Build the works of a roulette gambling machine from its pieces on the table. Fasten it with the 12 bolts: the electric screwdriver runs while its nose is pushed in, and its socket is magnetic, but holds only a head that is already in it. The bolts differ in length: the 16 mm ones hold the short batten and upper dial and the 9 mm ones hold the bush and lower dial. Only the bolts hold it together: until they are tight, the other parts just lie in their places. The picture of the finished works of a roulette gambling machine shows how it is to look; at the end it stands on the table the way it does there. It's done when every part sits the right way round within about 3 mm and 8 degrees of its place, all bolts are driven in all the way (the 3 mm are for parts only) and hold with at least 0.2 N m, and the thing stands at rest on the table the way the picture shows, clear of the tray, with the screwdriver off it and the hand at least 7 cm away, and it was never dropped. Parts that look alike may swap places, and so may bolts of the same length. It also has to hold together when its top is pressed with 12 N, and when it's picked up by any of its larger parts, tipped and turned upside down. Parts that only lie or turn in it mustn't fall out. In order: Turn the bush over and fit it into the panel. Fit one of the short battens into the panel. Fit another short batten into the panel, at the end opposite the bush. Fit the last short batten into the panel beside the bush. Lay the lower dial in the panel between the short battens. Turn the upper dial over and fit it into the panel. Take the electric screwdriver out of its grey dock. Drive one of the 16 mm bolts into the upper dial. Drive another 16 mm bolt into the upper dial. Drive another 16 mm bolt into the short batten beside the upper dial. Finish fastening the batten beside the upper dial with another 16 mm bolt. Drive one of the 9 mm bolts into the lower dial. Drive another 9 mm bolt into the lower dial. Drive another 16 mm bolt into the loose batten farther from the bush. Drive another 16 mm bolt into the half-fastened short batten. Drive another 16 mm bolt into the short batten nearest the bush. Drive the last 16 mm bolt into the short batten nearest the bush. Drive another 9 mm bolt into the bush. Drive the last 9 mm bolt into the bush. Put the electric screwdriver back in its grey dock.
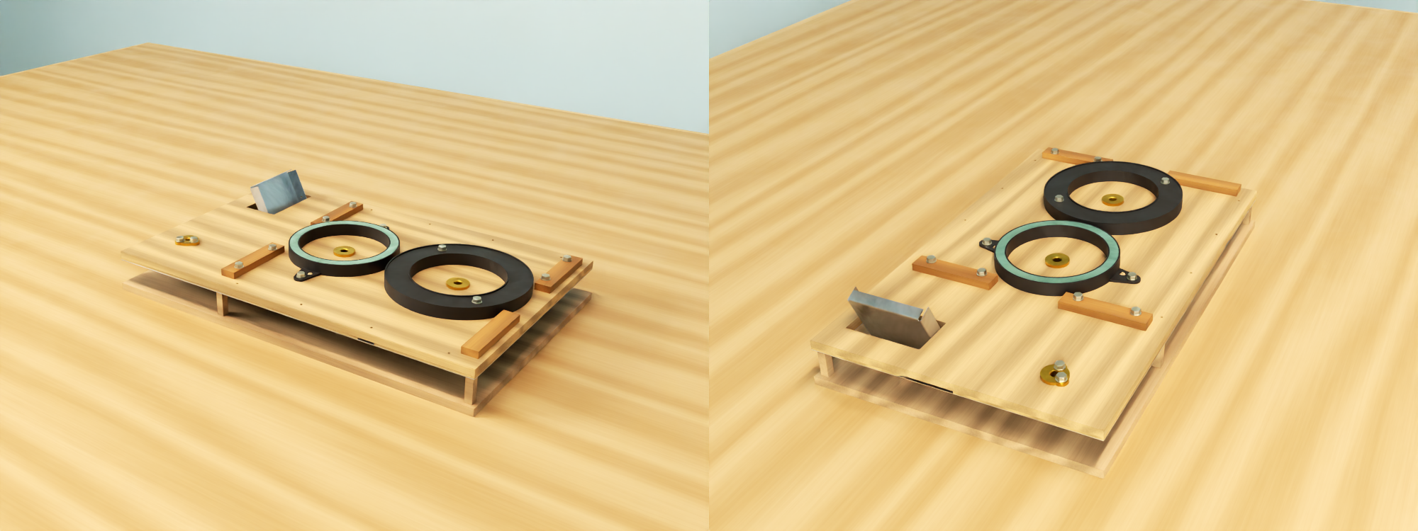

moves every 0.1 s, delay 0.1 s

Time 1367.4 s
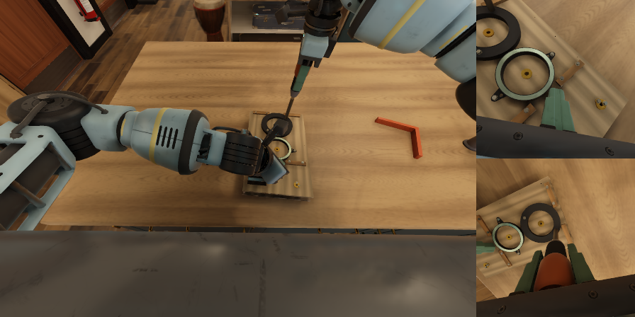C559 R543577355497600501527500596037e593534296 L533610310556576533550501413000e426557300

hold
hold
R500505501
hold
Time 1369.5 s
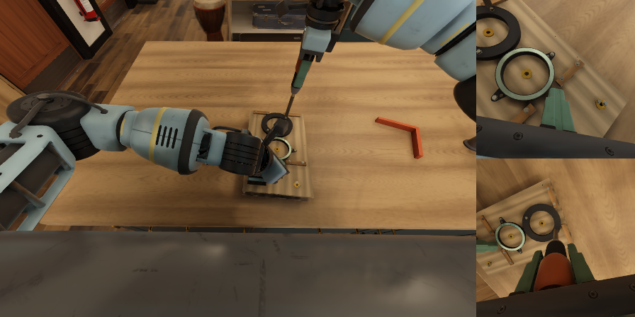C559 R543574355497600501527500596037e592534296 L533610310556576533550501413000e426557300

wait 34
R500497500 L499502500
R501493500 L500498500
R502487496 L496490499499499501500
R503483490 L491480499499498500500
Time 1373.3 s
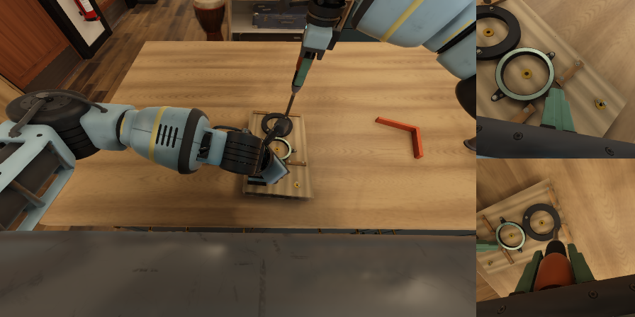C559 R542571353496600501527500596037e591533294 L531608308555577532550500414000e425556298

R505479480 L481478499497496500500
R506475470500500499500e521483489 L471480499495494500500
R507475464e525476485 L461483500494492500500
R509477461499500499500e527475482 L454487501493490500500e458492489
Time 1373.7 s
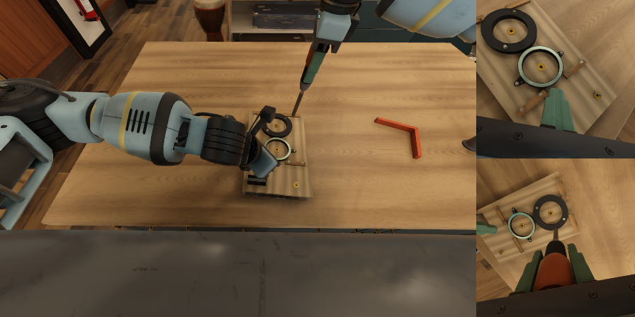C559 R545561343497600502527499596037e601527291 L520599309553578532558495418000e414549297

R511483459 L450492500492489500500
R511482458499500499500e524483480 L448491499493489500540
R509477462500500499500e520477479 L448486500494489500540
R508482465 L446489499493488500540
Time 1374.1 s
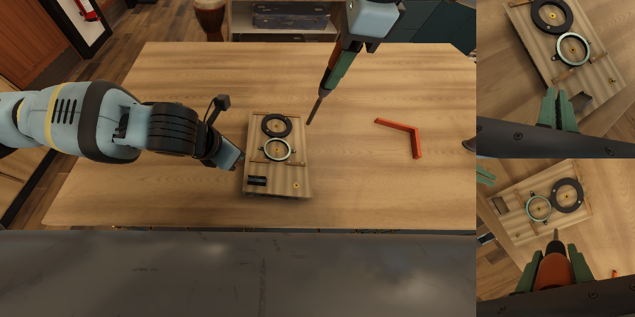C559 R550554325499600502527499596037e612519282 L497596309548582532570486430019e394548289

R506486475 L447488498493488500531e457486469
R504491485 L449489496493488500500
R503496493499500499500 L448489496493488500500
R501498497 L447489497493488500500
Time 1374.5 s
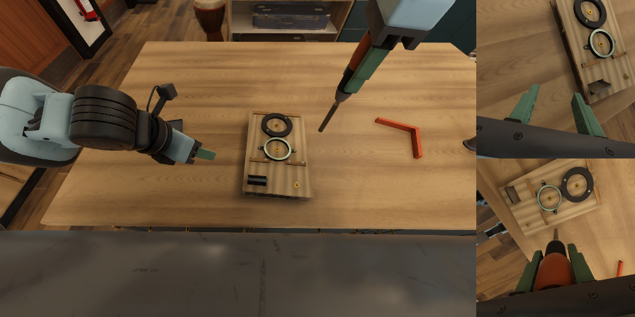C559 R552549318500600501527499596037e615516278 L474590308543585532582479446050e375542274

L447489497494488501500
L447489497494488501500
L449489499494488500500
L449490502494488500500
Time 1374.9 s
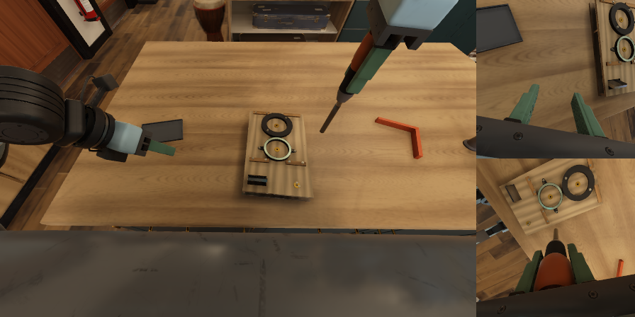C559 R552549317500600500527500596037e615516278 L451585306537588531590475464050e362540254

L453491501495489500500
L459491499496490500500
L470493499497493500500
L481495500498495501500
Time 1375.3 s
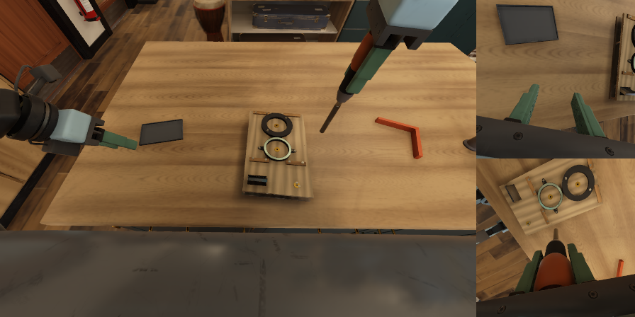C559 R552549317500600500527500596037e615516278 L433581306533589531594473479050e357539239

L491497500
L497499500499499500500
hold
hold
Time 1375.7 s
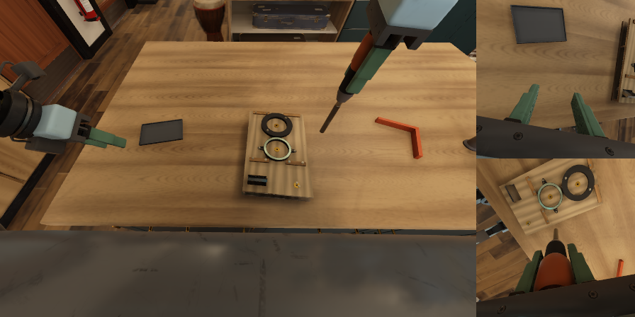C559 R552549317500600500527500596037e615516279 L431580306532590530595473482050e357539238

hold
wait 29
B500498500
B500496500
B500494500
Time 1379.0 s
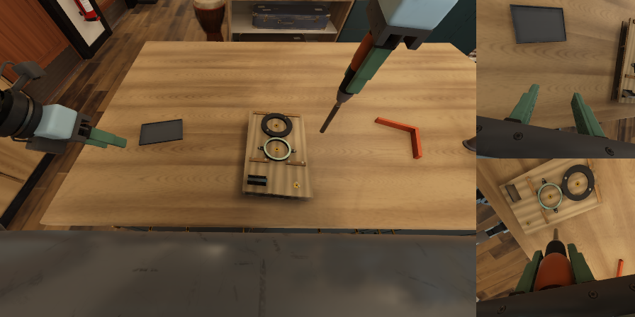C559 R552549317500600500527500596037e616516279 L431580306532590530594473482050e358539238

L500500500 B500492500
B501490500
B501488500
B500485500
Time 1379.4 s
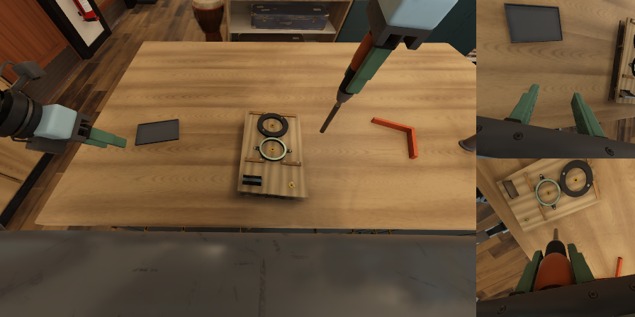C558 R555547319500600500526500596037e619514281 L434578307532590531595473482050e361537238

B500483500
B501482500
B501480500
B501478500
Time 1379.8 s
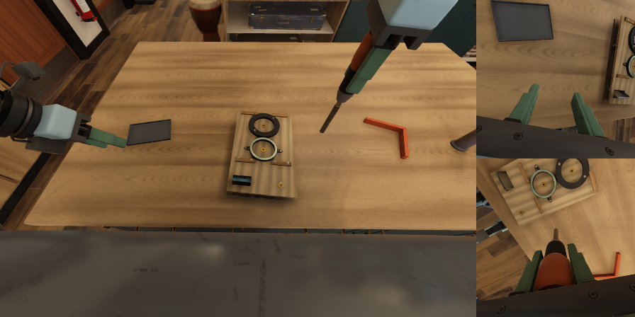C560 R552549317500600500527500596037e615516278 L431580305532590530595473482050e357539237

B501476501
B500474501
B500473500
B501471500
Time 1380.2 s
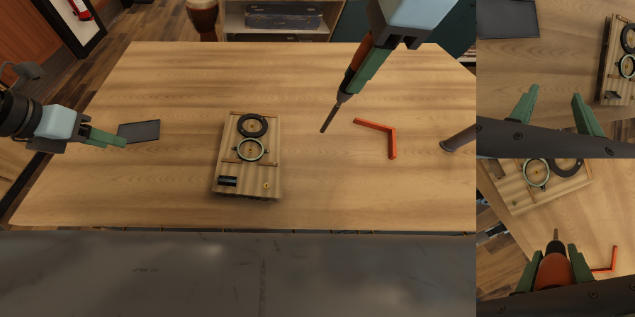C559 R552548319500600500527500596037e615515280 L431579308532590530594473482050e357538240

B501470500
B501468500
B501467500
B501466500
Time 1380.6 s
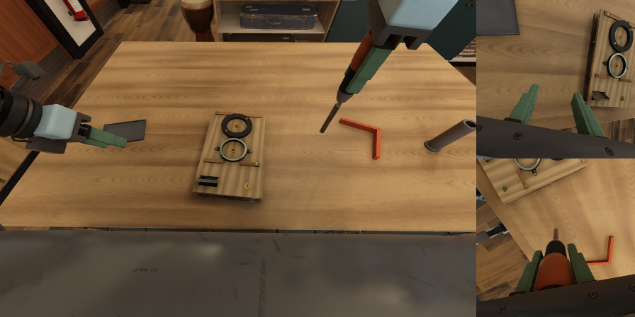C559 R554548318500600500527500596037e617515280 L433579307532590530595473482050e359537238

B501465500
B501464500
B501463501
B502462501
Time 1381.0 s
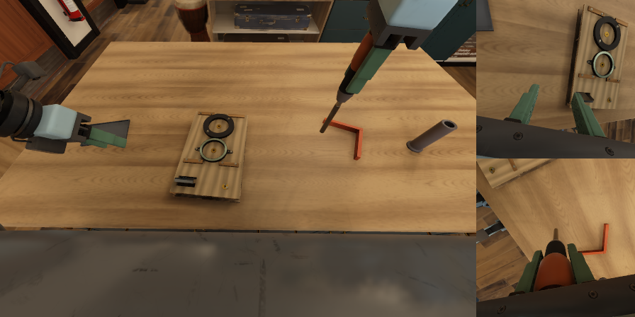C559 R554549317500600500527500596037e617516278 L432580307532590530594473481050e358539239

B502461500
B501461500
B501461500
B501460500
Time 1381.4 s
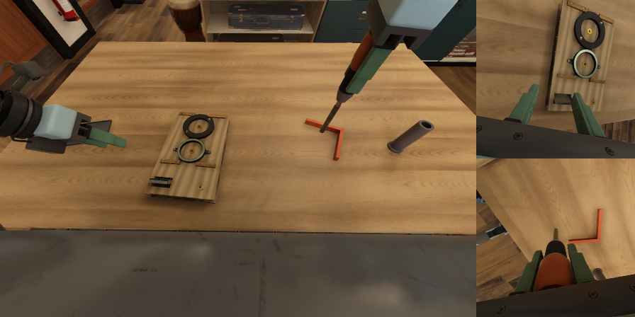C559 R553547318500600500527500596037e616514279 L432578306532590530595473482050e358537238

B501460500
B501460501
B501460501
B501460500
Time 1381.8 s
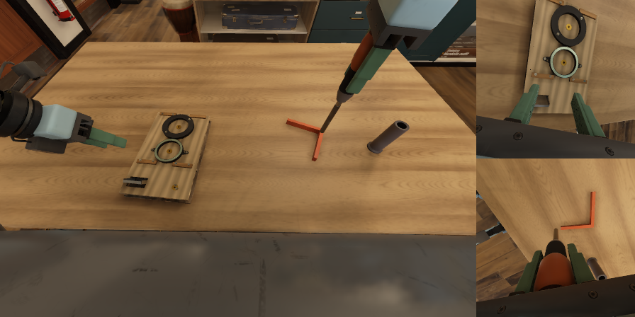C558 R556545318500600500529500596037e617512278 L435577309532590530594473480050e358535242

B502460500
B502461500
B501461500
B501463500
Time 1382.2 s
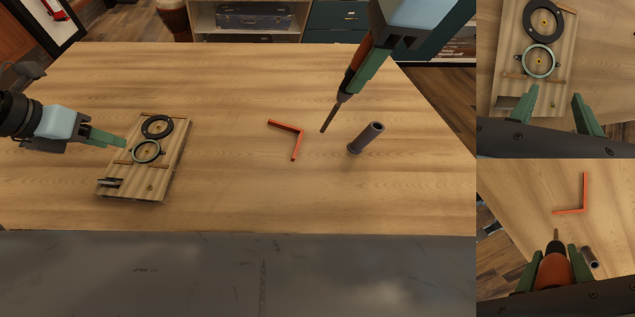C559 R559544315500600500527500596037e622511276 L437575304532590530594473482050e363534236

B501463501
B501464501
B501465500
B501466500
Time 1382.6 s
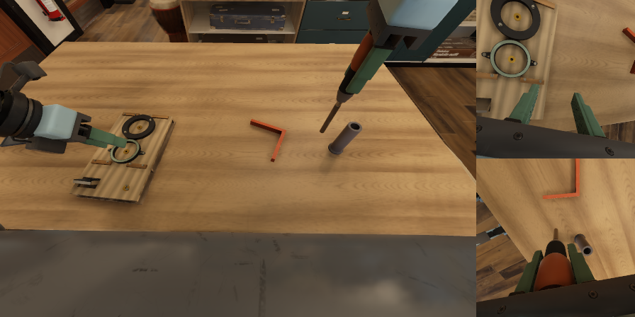C559 R554547319500600500527500596037e617514280 L433578307532590530595473482050e359537239

B501467500
B501469500
B501470500
B501471500
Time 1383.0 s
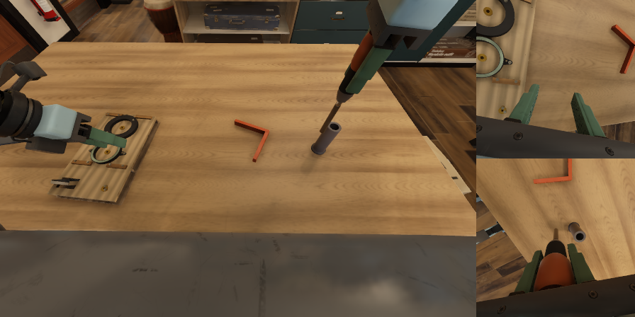C559 R554548320500600500527500596037e616515281 L433579309532590530595473482050e358538240

B501473500
B501474500
B501476500
B500478501
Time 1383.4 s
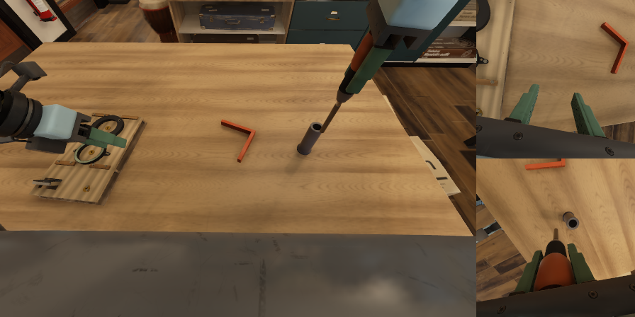C559 R556545319500600500527500596037e619512280 L435576307531590530595473482050e360535238

B500480501
B501482500
B501484500
B500486500
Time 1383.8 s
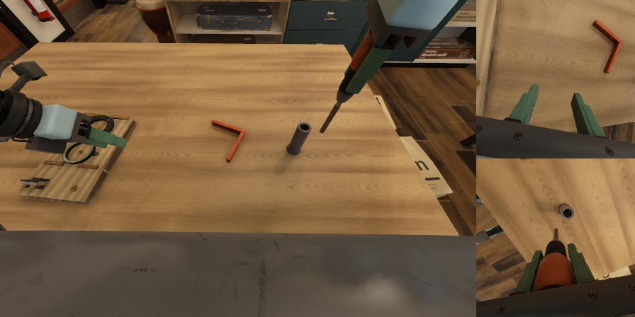C559 R553548316500600500527500596037e616515278 L432579304531590530595473482050e358538236

B500488500
B500490500
B500492500
B500495500
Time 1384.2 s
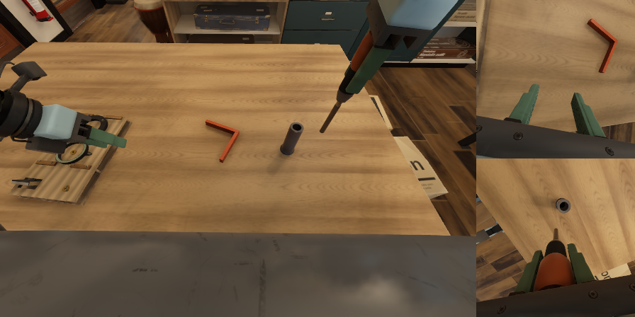C559 R554547320500600500527500596037e618514281 L433578308532590530595473482050e359537240

B501497500
hold
hold
hold
